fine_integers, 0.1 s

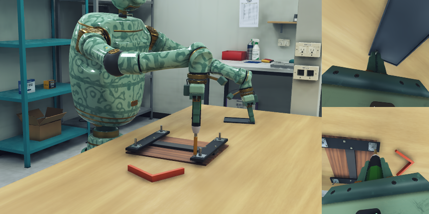R 611 -380 163, 0 0 -100, 34 -94 -1, 30. L 620 326 18, 27 -2 -96, -39 91 -12, 3. Base. Camera 1164 -1779 502, -43 88 -20, 90 44 2
61142,-37960,16348,-30884,-5472,38,2955,61963,32575,1802,-5944,28174,-1060,310,0,0,0

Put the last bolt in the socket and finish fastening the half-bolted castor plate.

61122,-37948,16456,-30887,-5474,34,48,61430,32734,1837,-5948,28181,-1065,412,-2,1,1
